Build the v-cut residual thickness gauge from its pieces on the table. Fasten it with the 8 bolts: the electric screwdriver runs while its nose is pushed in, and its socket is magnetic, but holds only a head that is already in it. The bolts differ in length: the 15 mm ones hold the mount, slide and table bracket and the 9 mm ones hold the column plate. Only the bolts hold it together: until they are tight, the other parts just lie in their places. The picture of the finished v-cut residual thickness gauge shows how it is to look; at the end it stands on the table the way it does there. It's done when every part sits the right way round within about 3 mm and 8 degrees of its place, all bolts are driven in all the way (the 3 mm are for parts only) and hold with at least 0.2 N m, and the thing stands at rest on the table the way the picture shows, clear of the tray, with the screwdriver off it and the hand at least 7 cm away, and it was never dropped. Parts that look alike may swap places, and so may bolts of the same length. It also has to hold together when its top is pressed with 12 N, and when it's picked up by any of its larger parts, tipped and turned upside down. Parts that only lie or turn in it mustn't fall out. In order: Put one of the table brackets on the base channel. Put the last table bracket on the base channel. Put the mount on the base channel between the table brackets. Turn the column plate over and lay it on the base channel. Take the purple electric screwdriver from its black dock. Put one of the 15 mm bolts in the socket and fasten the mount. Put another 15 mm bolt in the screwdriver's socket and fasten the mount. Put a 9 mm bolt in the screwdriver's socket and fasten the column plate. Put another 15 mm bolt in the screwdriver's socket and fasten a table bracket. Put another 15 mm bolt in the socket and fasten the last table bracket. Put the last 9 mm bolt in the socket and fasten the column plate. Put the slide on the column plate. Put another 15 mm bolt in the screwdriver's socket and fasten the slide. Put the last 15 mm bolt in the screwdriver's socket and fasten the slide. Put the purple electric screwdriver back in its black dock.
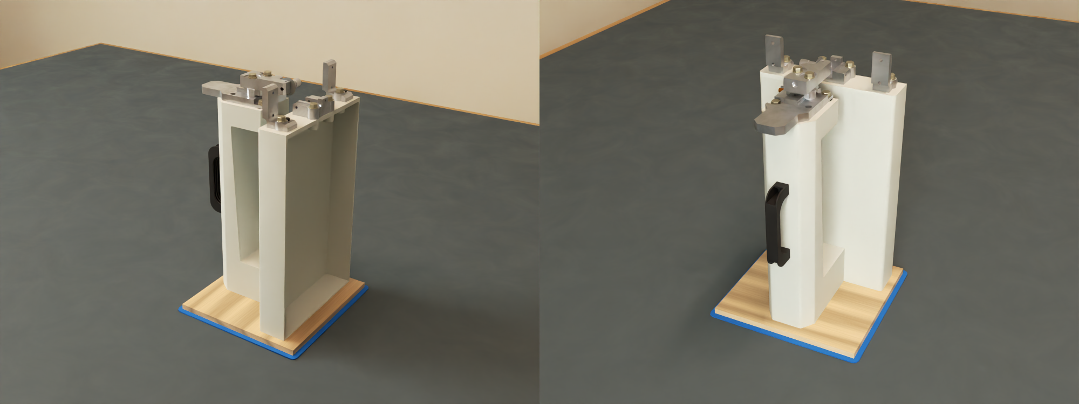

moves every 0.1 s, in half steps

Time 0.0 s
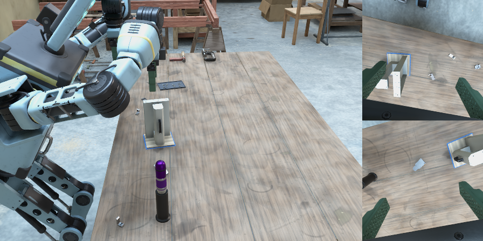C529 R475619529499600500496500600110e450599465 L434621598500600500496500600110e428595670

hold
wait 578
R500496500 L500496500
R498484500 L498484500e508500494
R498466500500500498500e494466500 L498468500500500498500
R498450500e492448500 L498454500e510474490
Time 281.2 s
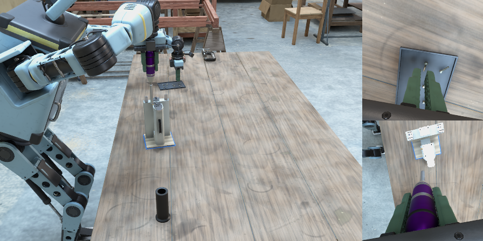C529 R471618561499600500598501521032e441579492 L493700728500600499518500402008e419629715

R488480602
R486478599
R486480595
R488480590
R491484574
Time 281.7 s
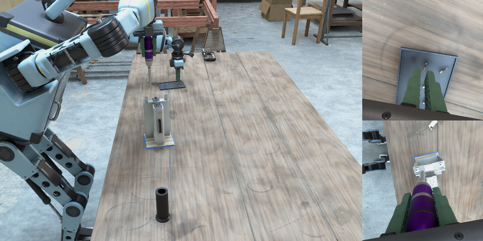C529 R467613587499600500598501521032e446574515 L493700728500600499518499402008e419628714

R492488556
R493492534e497488532
R495496514
hold
R500496500
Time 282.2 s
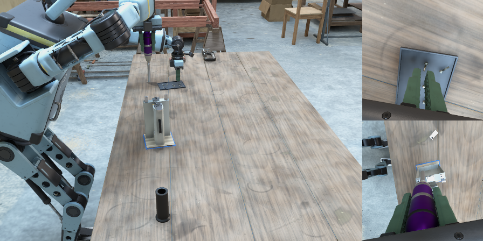C529 R466612596499600500598501521032e446572523 L493700728500600500518500402008e419628715

hold
hold
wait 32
L500502500
L500508498
L500510496
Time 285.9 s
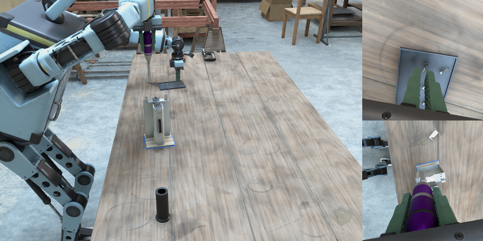C529 R466612596499600500598501521032e446572523 L493701727500600499518499402008e419629714

L500510496
L500512498
L500512498
L500512498
L500510498
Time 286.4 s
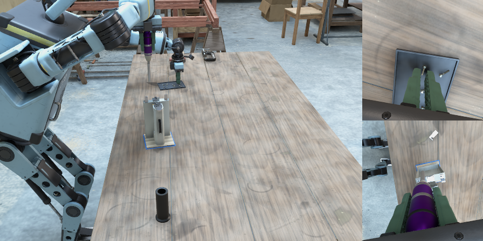C529 R466612596499600500598501521032e446572523 L494704727500600499518499402008e420630713

L498510498
L500510500
L500512502
L500510500
L500500500
hold
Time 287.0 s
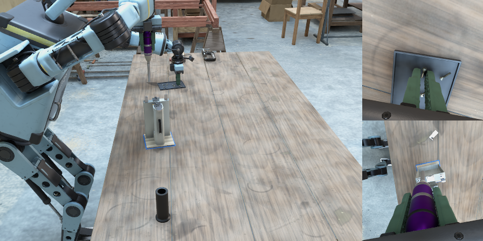C529 R466612596499600500598501521032e446572523 L494706727500600500518500402008e420631713

hold
hold
hold
hold
L500500500500500500492
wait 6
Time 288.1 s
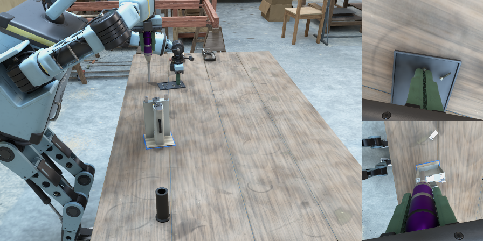C529 R466612596499600500598501521032e446572523 L494706727500600500518500402002e420631713

hold
hold
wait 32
L500494500500500500508
L500480500
L498462494498502498500
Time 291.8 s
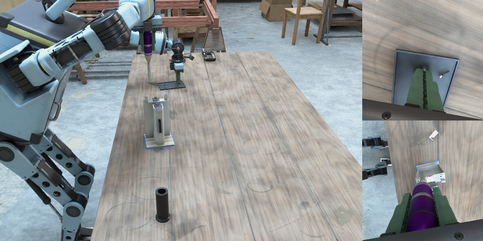C529 R466612596499600500598501521032e446572523 L494704727500600500518500402002e420630713

L495450482494506496500
L491438466488510492500
L490424450483514487500
L491412440481518483500
L491408434479520481500
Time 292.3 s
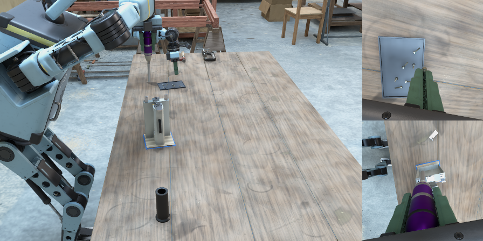C529 R466612596499600500598501521032e446572523 L491684715511598487505486401002e410624723

L489410429477522479500
L485414425477524477500
L481420421477524473500
L480430415477524471500
L480440407477524469500
